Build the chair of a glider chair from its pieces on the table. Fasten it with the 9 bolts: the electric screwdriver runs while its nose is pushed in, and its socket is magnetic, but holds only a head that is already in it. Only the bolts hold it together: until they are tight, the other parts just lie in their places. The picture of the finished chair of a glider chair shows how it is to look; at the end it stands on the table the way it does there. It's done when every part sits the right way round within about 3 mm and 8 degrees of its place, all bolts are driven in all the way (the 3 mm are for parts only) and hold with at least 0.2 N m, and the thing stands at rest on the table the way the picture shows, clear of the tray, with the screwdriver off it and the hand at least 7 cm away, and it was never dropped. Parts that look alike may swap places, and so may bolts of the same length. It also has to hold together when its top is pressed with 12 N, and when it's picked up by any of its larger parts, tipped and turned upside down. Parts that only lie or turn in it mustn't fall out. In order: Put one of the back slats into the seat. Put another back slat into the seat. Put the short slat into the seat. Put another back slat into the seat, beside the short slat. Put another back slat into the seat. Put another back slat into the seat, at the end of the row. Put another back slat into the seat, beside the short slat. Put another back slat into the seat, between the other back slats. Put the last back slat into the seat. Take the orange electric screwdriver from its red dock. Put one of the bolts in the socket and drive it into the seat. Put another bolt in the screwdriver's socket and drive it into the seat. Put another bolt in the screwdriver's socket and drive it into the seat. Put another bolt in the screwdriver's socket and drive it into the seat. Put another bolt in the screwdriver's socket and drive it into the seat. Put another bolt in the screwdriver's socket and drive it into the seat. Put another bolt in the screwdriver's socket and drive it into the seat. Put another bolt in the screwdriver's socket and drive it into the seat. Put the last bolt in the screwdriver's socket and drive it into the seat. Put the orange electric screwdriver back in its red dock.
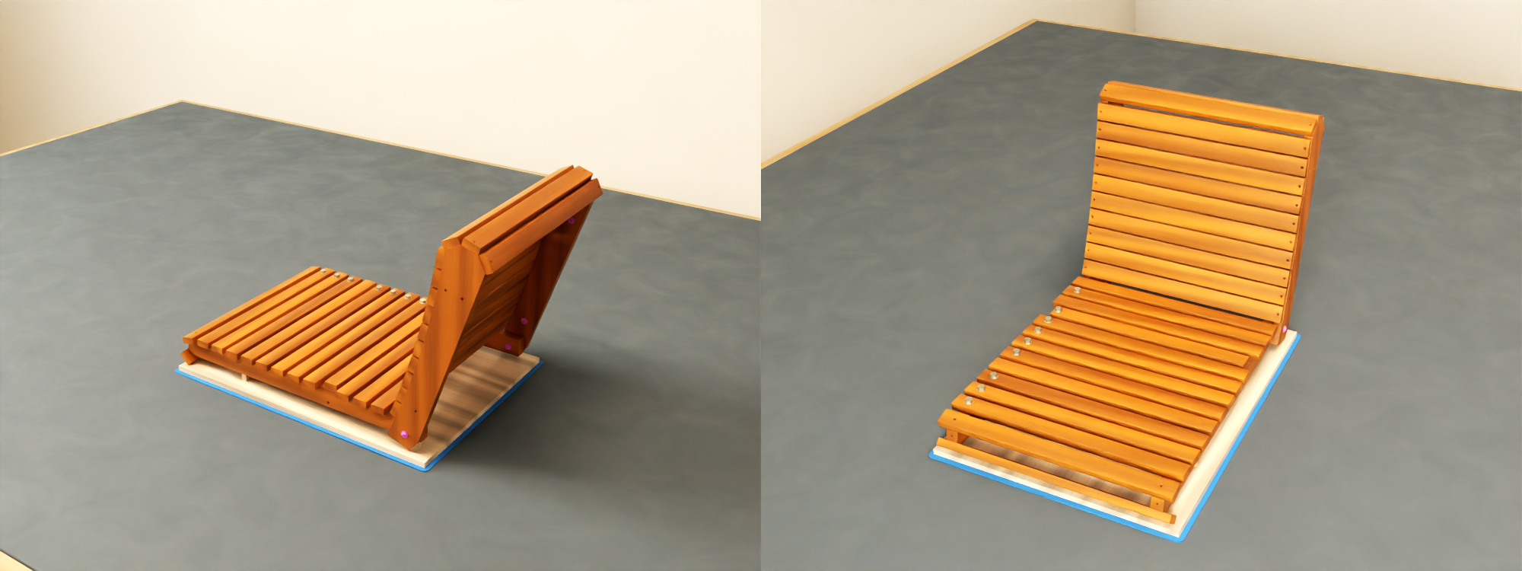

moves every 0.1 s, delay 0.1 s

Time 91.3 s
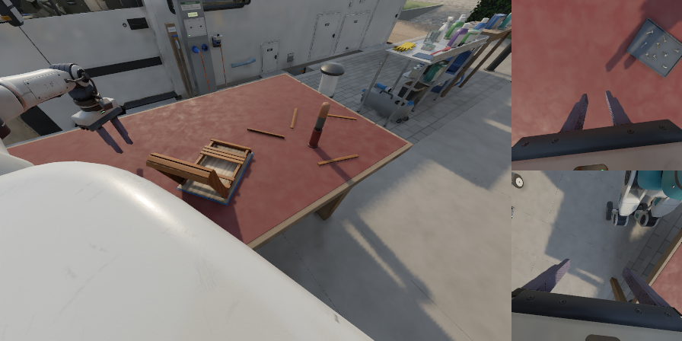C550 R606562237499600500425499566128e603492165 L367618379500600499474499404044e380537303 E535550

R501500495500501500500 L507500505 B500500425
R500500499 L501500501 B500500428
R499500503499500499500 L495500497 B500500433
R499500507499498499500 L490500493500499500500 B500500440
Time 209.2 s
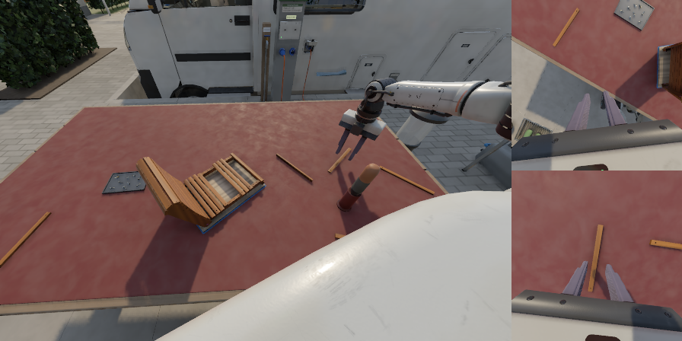C550 R588626376500600500573500431043e608535308 L381573263501600500573499569033e371517189 E475550

L498500498
hold
hold
hold
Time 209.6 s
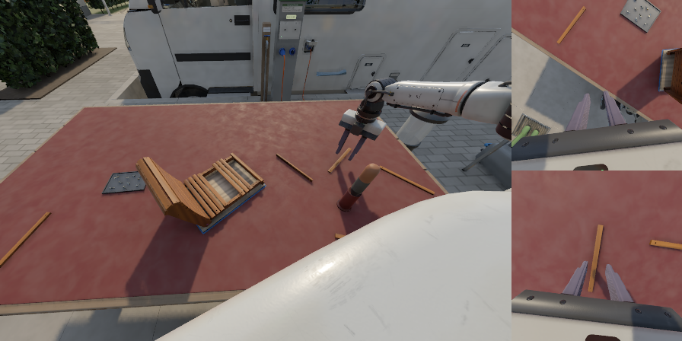C550 R588626376500600500573500431043e608535308 L380573262500600500570500571033e371518188 E475550

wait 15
R500500500500500500496
R500502500
R499505499500500500486
R497510499
R495514499499501500497
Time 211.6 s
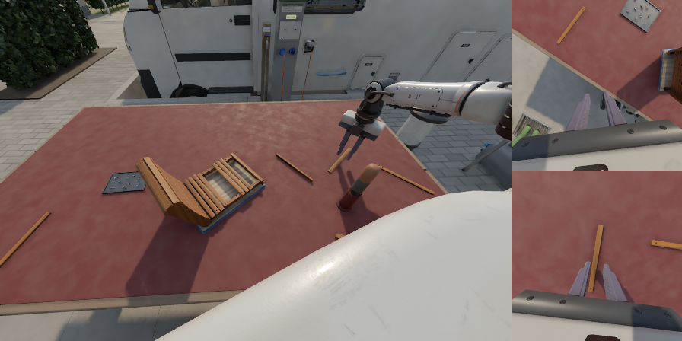C550 R588627376500600500573500431029e608535308 L380573262500600500570500571033e371518188 E475550

R495514499
R496512499
R499509499
R500507500
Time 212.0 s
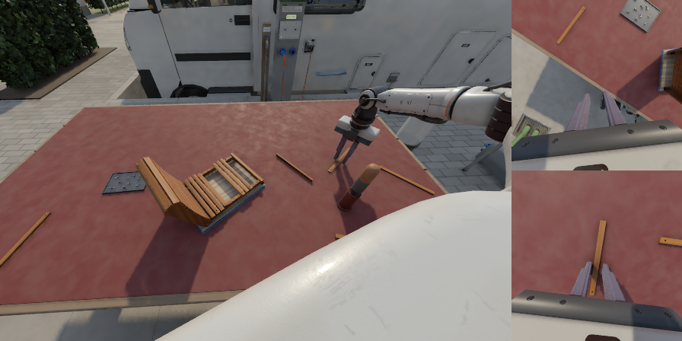C550 R586633375500600499572499431026e606537310 L380573262500600500570500571033e371518188 E475550

R500506501
hold
R500503500
hold
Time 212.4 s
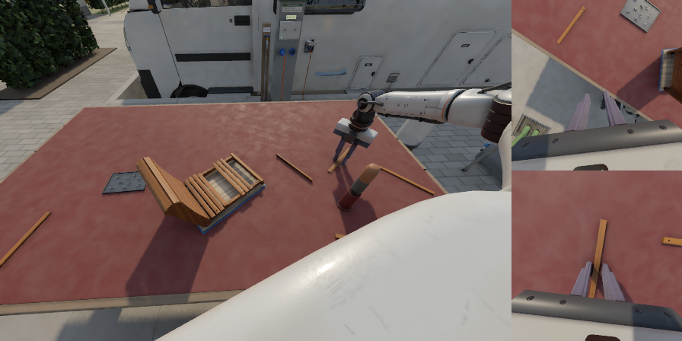C550 R586635376500600500572500431026e606538310 L380573262500600500570500571033e371518188 E475550

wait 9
R500501500
R500499500
R500497500
R499496500
hold
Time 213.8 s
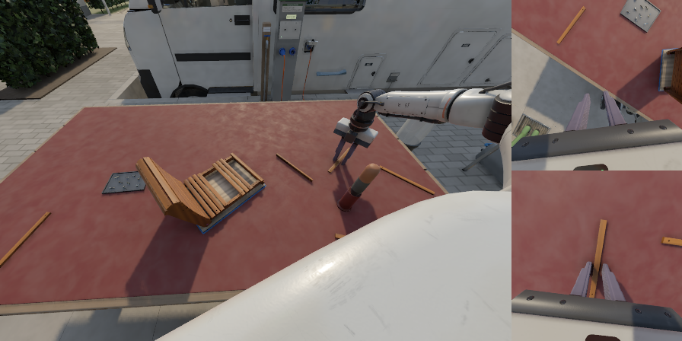C550 R586634376500600499572499431026e606537310 L380573262500600500570500571033e371518188 E475550

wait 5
R500500500500500500483
hold
hold
hold
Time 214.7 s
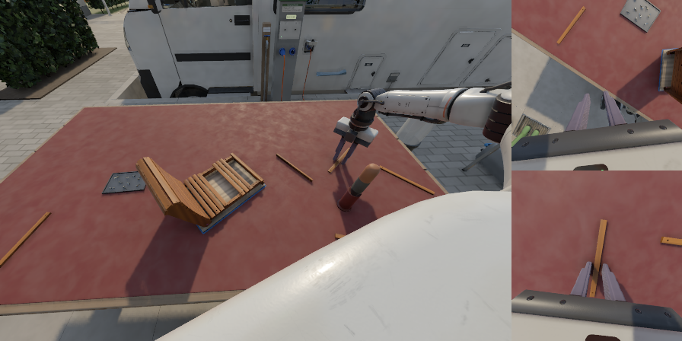C550 R586634376500600499572499431026e606537310 L380573262500600500570500571033e371518188 E475550

hold
hold
R500500500500500500497
R500500500500500500505
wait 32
R500498500
R499496500
R494492499501498500500
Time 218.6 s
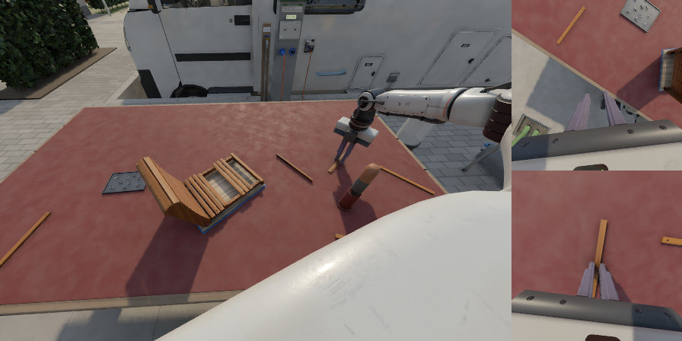C550 R586633376500600499572499431012e606537310 L380573262500600500570500571033e371518188 E475550

R487488496500495500500
R476485493500491500500
R466485491500487500500
R459486487500485500500
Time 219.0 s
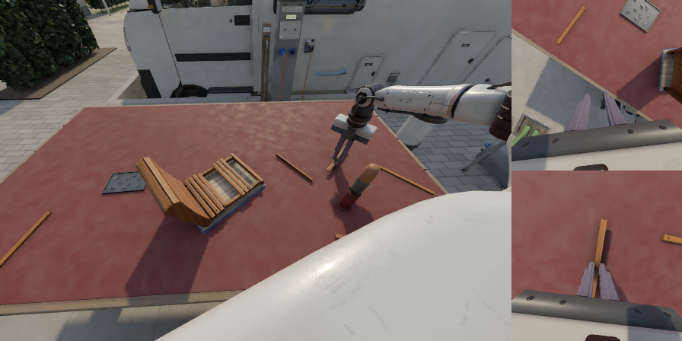C550 R578628374500600500579500438012e607535309 L380573262500600500570500571033e371518188 E475550

R455487485499484500500
R453487485499483500500e489492509
R451487485499482500500
R452488485500483500500
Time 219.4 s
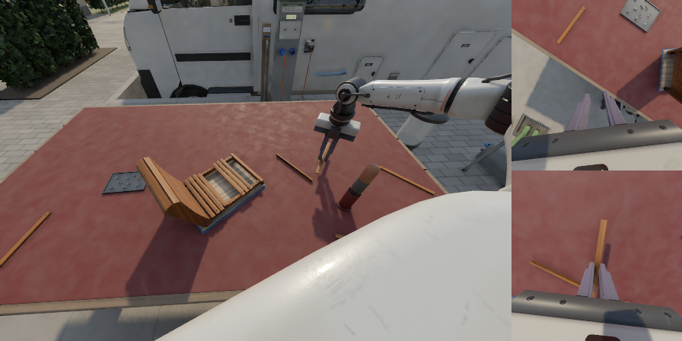C550 R561623368501600500590499457012e604533311 L380573262500600500570500571033e371518188 E475550

R453489486500483500500
R452490485500483501500
R451492484499483501500e477493514
R451493484499483500500
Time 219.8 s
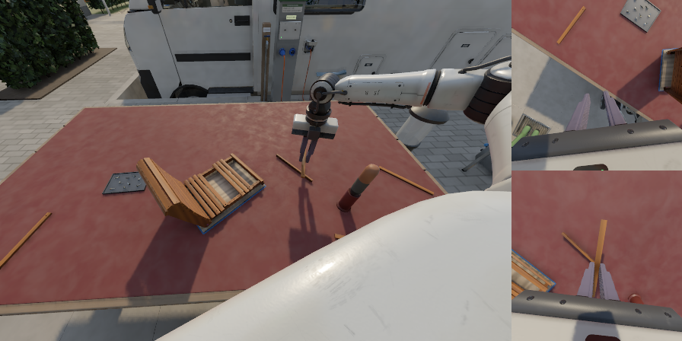C550 R541618362501600501598499482012e597532317 L380574262500600500570500571033e371518188 E475550

R451493485500483500500
R450493485500483501500
R451494485500483501500
R452495485500483501500
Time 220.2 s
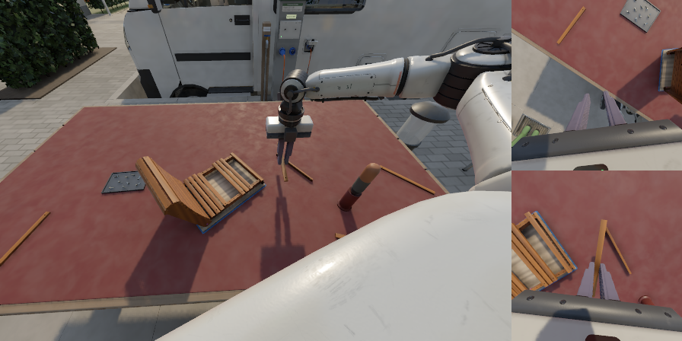C550 R516614354501600500599499511012e580528325 L380572262500600500570500571033e371517188 E475550

R452496485500483501500
R452496484500483500500e461496509
R452497484500483500500
R451500485500483501500
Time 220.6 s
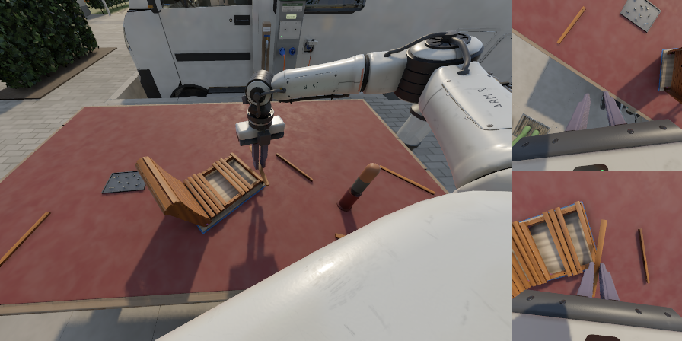C550 R498613348501600500594499533012e568528328 L380573262500600500570500571033e371518188 E475550

R452504485500483501500
R455508487500484501500
R461514488500485501500
R470518491501488501500
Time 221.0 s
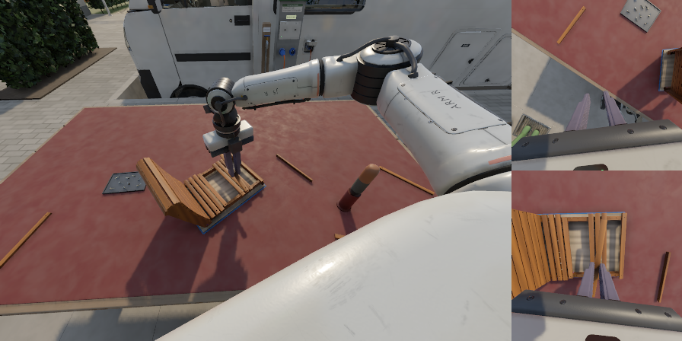C550 R478615342501600500583500556012e549530329 L380574262500600500570500571033e371518188 E475550

R480518494501491501500
R490513496500495500500
R496507499500498500500
R499503500
